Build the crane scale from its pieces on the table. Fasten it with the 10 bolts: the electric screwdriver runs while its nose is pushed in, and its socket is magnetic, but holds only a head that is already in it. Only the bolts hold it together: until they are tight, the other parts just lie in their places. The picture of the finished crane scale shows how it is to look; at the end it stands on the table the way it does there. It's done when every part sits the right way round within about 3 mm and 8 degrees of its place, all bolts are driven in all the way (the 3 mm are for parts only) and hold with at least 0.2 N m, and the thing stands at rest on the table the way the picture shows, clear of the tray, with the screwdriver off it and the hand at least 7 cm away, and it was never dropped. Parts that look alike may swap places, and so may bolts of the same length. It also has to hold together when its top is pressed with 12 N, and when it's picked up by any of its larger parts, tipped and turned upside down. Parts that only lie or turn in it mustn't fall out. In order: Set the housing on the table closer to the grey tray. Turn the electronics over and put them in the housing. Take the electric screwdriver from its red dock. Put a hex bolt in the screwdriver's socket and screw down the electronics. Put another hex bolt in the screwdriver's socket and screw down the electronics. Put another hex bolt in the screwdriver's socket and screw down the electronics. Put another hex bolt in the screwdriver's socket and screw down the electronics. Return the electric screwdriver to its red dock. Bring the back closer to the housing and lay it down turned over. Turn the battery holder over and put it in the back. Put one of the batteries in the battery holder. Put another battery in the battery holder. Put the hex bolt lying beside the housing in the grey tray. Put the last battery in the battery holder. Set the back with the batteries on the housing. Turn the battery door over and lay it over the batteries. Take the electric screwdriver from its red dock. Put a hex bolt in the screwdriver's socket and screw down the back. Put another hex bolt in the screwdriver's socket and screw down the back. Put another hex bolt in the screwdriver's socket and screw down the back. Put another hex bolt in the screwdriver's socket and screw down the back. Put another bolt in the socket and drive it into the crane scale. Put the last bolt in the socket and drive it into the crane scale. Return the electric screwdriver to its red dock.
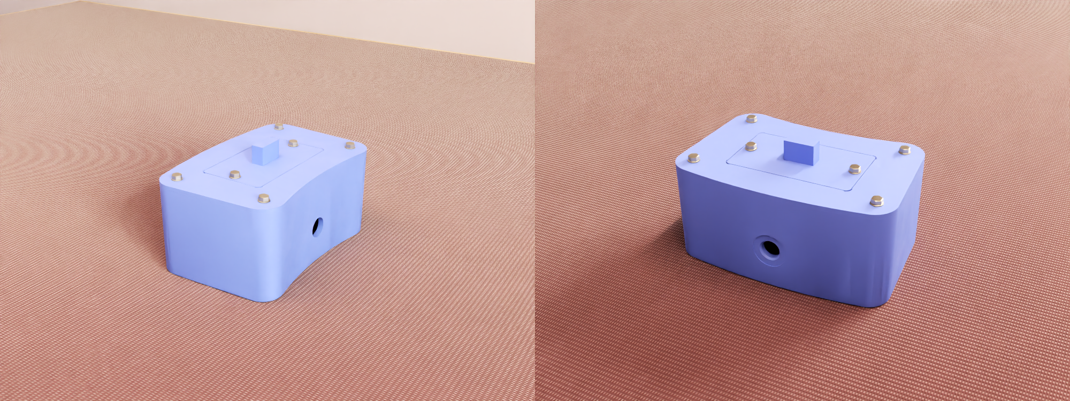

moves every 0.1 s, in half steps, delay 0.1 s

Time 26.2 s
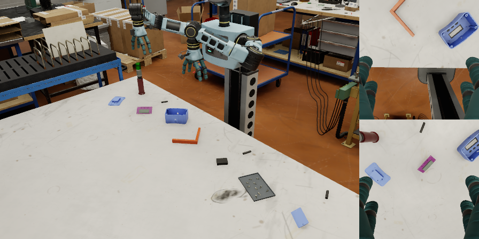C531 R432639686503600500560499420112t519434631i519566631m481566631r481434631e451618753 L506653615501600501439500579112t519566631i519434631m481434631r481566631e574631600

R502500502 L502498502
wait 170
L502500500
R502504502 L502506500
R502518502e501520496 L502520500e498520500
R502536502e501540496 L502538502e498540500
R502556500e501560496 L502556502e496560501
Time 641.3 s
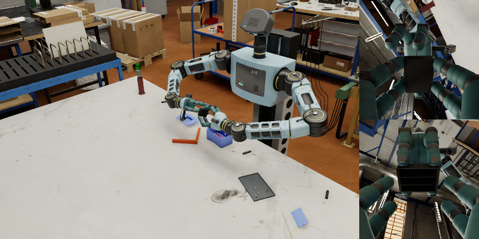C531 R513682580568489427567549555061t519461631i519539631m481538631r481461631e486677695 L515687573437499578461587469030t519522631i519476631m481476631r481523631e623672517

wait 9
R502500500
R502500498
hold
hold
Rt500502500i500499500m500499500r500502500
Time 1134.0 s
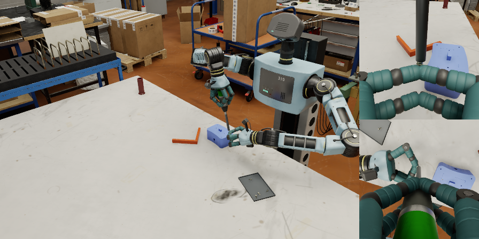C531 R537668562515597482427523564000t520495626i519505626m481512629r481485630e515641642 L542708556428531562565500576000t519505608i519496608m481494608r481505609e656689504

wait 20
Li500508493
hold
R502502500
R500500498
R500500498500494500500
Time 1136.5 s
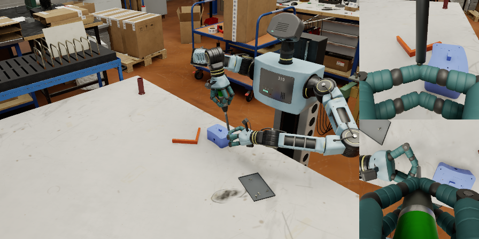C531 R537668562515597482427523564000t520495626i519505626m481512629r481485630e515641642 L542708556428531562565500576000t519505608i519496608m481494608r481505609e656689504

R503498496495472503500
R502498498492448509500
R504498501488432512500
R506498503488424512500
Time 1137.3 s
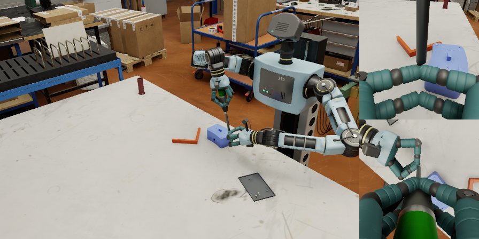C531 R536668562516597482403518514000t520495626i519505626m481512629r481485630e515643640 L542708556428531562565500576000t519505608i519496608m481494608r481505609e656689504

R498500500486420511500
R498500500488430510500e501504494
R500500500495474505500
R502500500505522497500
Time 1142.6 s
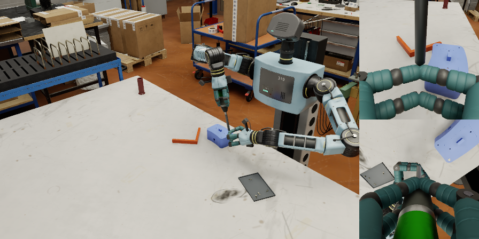C531 R537668561515598485517513598000t520495626i519505626m481512629r481485630e516637643 L542708556428531562565500576000t519505608i519496608m481494608r481505609e656689504

R502498500485424513500e499508496
R502498500486420511500
R500496500487420514500
R500498500487420514500
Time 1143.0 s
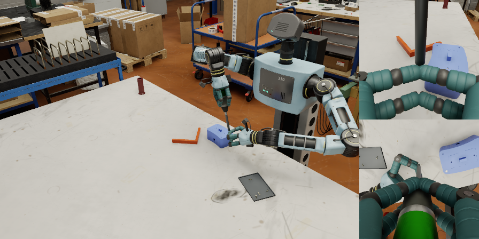C531 R537668561515598484475520595000t520495626i519505626m481512629r481485630e516638643 L542708556428531562565500576000t519505608i519496608m481494608r481505609e656689504

R500498500487420514500
R502496502486420511500
R502496502488436510500
R502496502493460507500
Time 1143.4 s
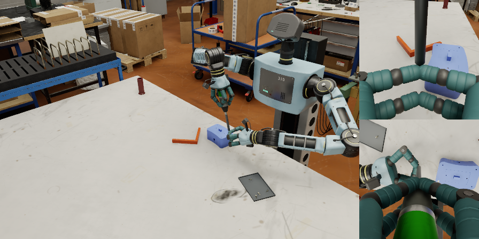C531 R537668562515597483440522577000t520495626i519505626m481512629r481485630e516640641 L542708556428531562565500576000t519505608i519496608m481494608r481505609e656689504

R502498502
hold
hold
hold
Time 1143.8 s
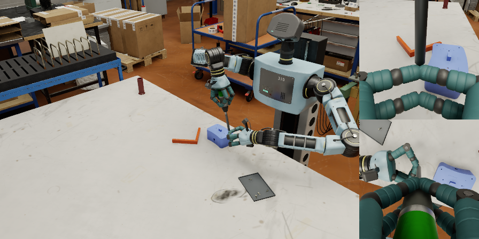C531 R537668562515597483427523564000t520495626i519505626m481512629r481485630e516641641 L542708556428531562565500576000t519505608i519496608m481494608r481505609e656689504

hold
hold
hold
hold
hold
Li501508492
Li501508492
Li501508492
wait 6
Li501508492
Li501508492
Li501508492
Li501508492
R501496504 Li501508492
R501494504 Li501508492
Li501508492
R502494502 Li501508492
Li501508492
Li501508492
Li501508492
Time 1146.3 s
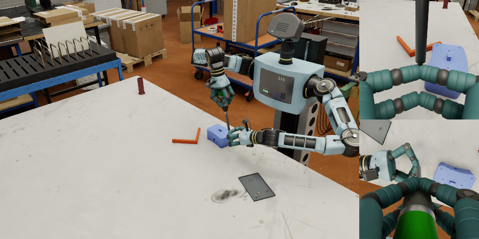C531 R537668562515597483427523564000t520495626i519505626m481512629r481485630e516641641 L542708556428531562565500576000t519505608i519496608m481494608r481505609e656689504

Li501508492
Li501508492
Li501508492
Li501508492
Li501508492
R502500502 Li501508492
R502502500 Li501508492
Li501508492
Li501508492
Li501508492
Li501508492
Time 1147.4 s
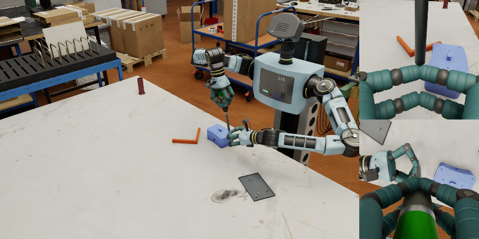C531 R537668562515597483427522564000t520495626i519505626m481512629r481485630e516641641 L542708556428531562565500576000t519505608i519496608m481494608r481505609e656689504

Li501508492
Li501508492
Li501508492
Li501508492
Li501508492
Li501508492
Li501508492
Li501508492
Li501508492
Li501508492
Li501508492
Li501508492
Li501508492
Li501508492
Li501508492
Li501508492
Li501508492
Li501508492
Li501508492
R500500502 Li501508492
R498502502500498500500 Li501508492
R500500502495480503500 Li501508492
R502498500493456507500 Li501508492
R506498501488436510500 Li501508492
R508498502488424512500 Li501508492
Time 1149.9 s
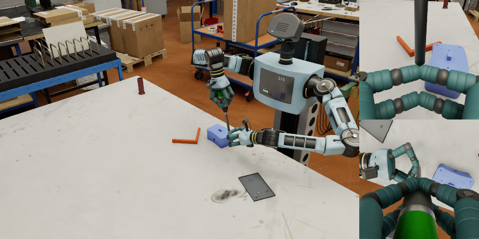C531 R537668562515597483421523557000t520495626i519505626m481512629r481485630e515642641 L542708556428531562565500576000t519505608i519496608m481494608r481505609e656689504

R506500503485420513500 Li501508492
R503500505485420513500e498508498 Li501508492
R499500506485420513500 Li501508492
R497498506488420512500 Li501508493
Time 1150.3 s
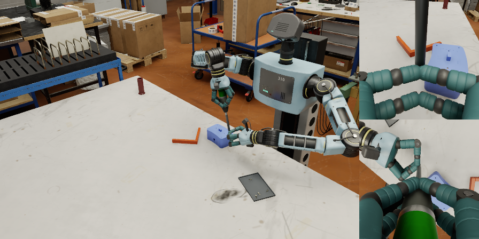C531 R537669562516597482403519517000t520495626i519505626m481512629r481485630e515643640 L542708556428531562565500576000t519505608i519496608m481494608r481505609e656689504

R497498504488420512500
R498496500488424512500 Lt500495497
R500496500495460507500 Li501508493
R502498500502508500500 Lt500496498i501507494m500507495r500493495
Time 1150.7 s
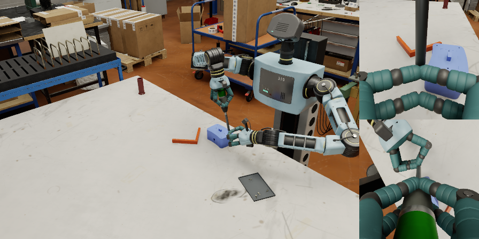C531 R536669562517597482405512473000t520495626i519505626m481512629r481485630e515645639 L542708556428531562565500576000t519506609i519496608m481494608r481505609e656689504

R504498503509550494500 Li501506495
R501498504512570490500 Lt500496497i501507494
R501498504512578488500 Lt500495496i500506496m500508494r500492494
R499498504513580486500 Lt500494495m500509493r500491493
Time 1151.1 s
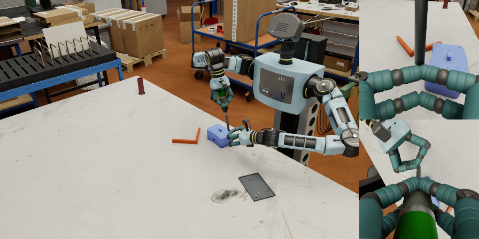C531 R536669562516597482402514486000t520495626i519505626m481512629r481485630e515645639 L542708556428531562565500576000t519505609i519497607m481494609r481505609e656689504

R501498504513580486500e500486508
R501496504513580486500
R501496504513580486500 Lt500496497i500505497m500508495r500492495
R502496502513578486500 Lt500498499i500502499m500505497r500495497
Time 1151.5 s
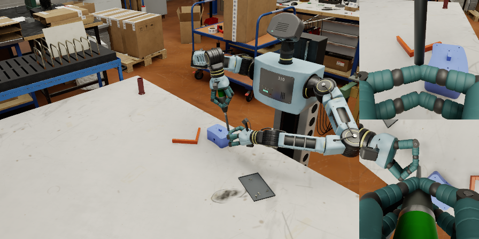C531 R536669562515597482407520531000t520495626i519505626m481512629r481485630e515643640 L542708556428531562565500576000t519504608i519497607m481494608r481505609e656689504

R502496502510560490500 Li500501500m500504498r500496498
Lr500496497
Li500503498m500505496r500495496
R502498502500504498500 Lt500497498m500506496r500494496
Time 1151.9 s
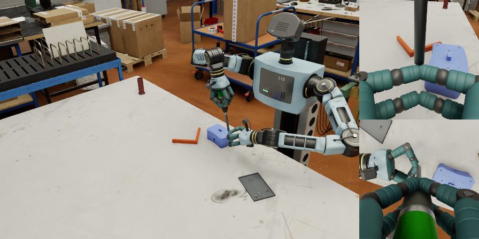C531 R537668562515597483425522562000t520495626i519505626m481512629r481485630e515641641 L542708556428531562565500576000t519505609i519496607m481494609r481505609e656689504

Li500504497m500507495r500494495
Lt500496497i500505497r500493495
Lm500508495
Li500506496m500508494r500492494
Lt500495497
Lt500495496i500507495m500509493r500491493
Lr500490493
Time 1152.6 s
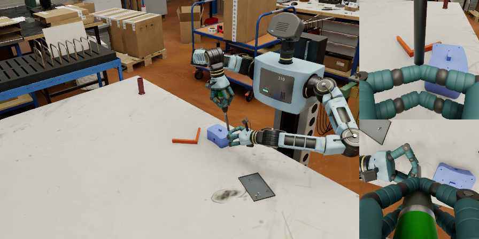C531 R537669562515597483426523564000t520495626i519505626m481512629r481485630e515641641 L542708556428531562565500576000t519504608i519497607m481494609r481505609e656689504

Lt500495496
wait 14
R502498502
R502500502
hold
hold
Lt500496497i500505496m500508494r500492494
Lt500498499i500502499m500505497r500495497
Lm500504497r500496497
hold
hold
Li500503498m500506496r500495496
Lt500497498i500504498r500494496
Li500504497m500507495r500493495
Lt500496497i500505497
Li500506496m500508494r500492494
hold
Lt500495496m500509493r500491493
Li500507495
Lm500510492r500491492
Lt500497498i500504497m500507495r500494495
Lt500498499i500502499m500504497r500496497
hold
hold
R502496502 Lm500505496r500495496
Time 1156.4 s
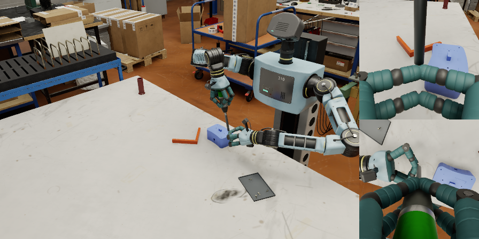C531 R537669562515597483426523564000t520495626i519505626m481512629r481485630e515641641 L542708556428531562565500576000t519505609i519496608m481494609r481506609e656689504

Lt500497498i500504498m500506496r500494496
R502494502
Lt500496497i500505497m500507495r500493495
hold
Li500506496m500508494r500492494
Lt500495496r500491493
Li500507495m500509493
Lm500510493r500490493
hold
hold
Lt500494496
Lm500510492r500490492
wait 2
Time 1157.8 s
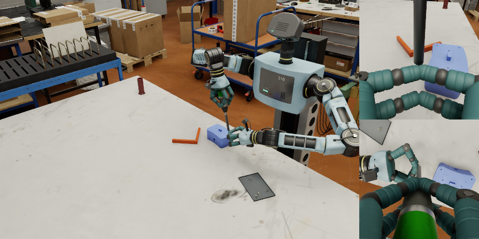C531 R537668562515597483426523564000t520495626i519505626m481512629r481485630e515641641 L542708556428531562565500576000t519504609i519497608m481494609r481505609e656689504

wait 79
R501494504
hold
R499490504
R499490504
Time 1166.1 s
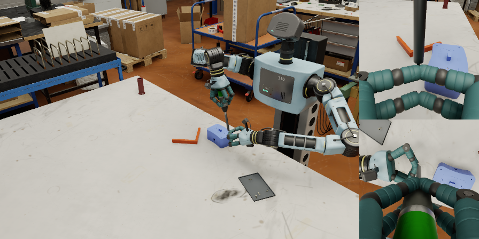C531 R536668562515597483426523564000t520495626i519505626m481512629r481485630e515641641 L542708556428531562565500576000t519504609i519497608m481494609r481505609e656689504

R500490502
hold
hold
Lt500496497i500506496m500508494r500492494
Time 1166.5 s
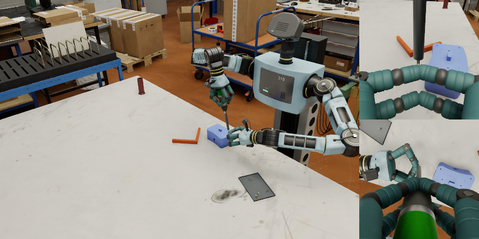C531 R536667562515597483426523564000t520495626i519505626m481512629r481485630e515641641 L542708556428531562565500576000t519504609i519497608m481494609r481505609e656689504

hold
hold
hold
hold
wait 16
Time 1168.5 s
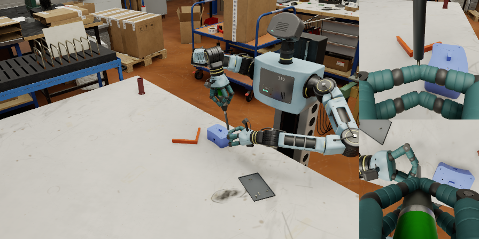C531 R536667562515597483426523564000t520495626i519505626m481512629r481485630e515641641 L542708556428531562565500576000t519504609i519497608m481494609r481505609e656689504

hold
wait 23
Li500505496
Lt500500498i500501498m500503496r500497496
Lt500505500i500495501m500497499r500504499
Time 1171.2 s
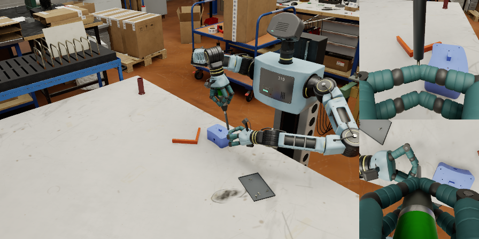C531 R536667562515597483426523564000t520495626i519505626m481512629r481485630e515641641 L542708556428531562565500576000t519504609i519497608m481494609r481505609e656689504

Lt500507501i500492502m500494500r500507500
Lt500506501
Li500494501
Li500497500
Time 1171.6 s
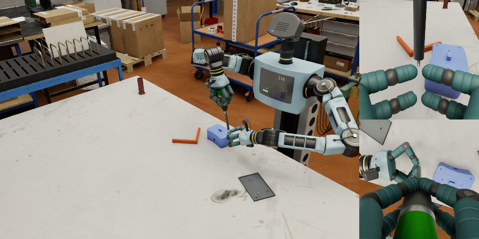C531 R536667562515597483426523564000t520495626i519505626m481512629r481485630e515641641 L542708556428531562565500576005t519511609i519490609m481489609r481511609e656689504

Li500499500
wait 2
R501496504
R500492508502502502500
R499498516505502507500 L499498506500504500500t500509500i500491500m500491500r500509500
R499520528512500512500 L495494515500514500500t500518505i500482505m500481505r500518505
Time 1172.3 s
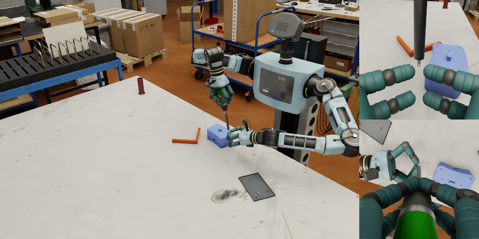C531 R536667562515597483427523564000t520495626i519505626m481512629r481485630e515641641 L542708556428531562565500576008t519512609i519488609m481488609r481512609e656689504

R501544537519500518500 L491492527500522500500t500522508i500478508m500478508r500522508
R502564541524500523500 L485494538500526500500t500515507
R501570537524500523500 L481498545500522502500r500509504
R501564527517500518500 L481506543i500496502
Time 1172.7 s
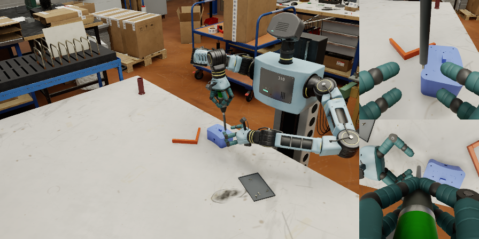C531 R536673567507599491425511566000t520495626i519505626m481512629r481485630e515641642 L541707559434531569572500569048t519533617i519469616m481469616r481532616e652691505

R499550516 L485510536500508500500
R500530508504500503500 L492508523
hold
hold
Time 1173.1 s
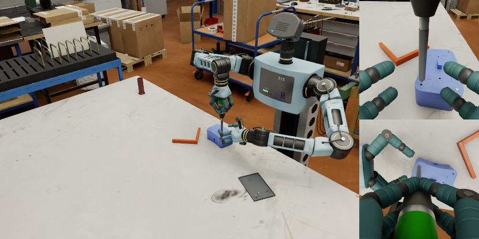C531 R536682570499600499425500566000t520495626i519505626m481512629r481485630e514643642 L538709565439531573577500564054t519535618i519465618m481465617r481535618e646693506

R502498502
hold
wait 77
R502500500
R500504498
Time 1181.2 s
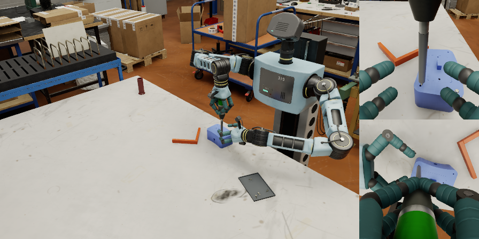C531 R535683570500600499425501566000t520495626i519505626m481512629r481485630e514643642 L538709565439531573577499564054t519535618i519465618m481465617r481535618e646693507

R500506498
R500506500
R502498502
hold
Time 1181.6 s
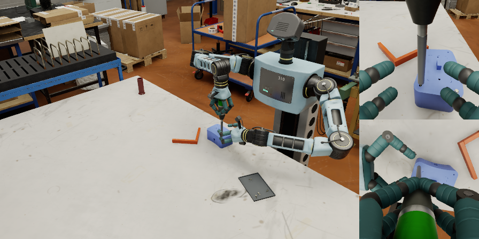C531 R535683570500600499425500566000t520495626i519505626m481512629r481485630e514643642 L538709565439531573577500564054t519535618i519465618m481465617r481535618e646693507

hold
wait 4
R500498500
hold
hold
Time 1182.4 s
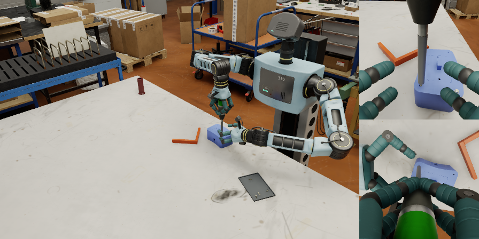C531 R535683570500600499425500566000t520495626i519505626m481512629r481485630e514644642 L538709565439531573577499564054t519535618i519465618m481465617r481535618e646693507

R502498500
R504498503
hold
R503498505
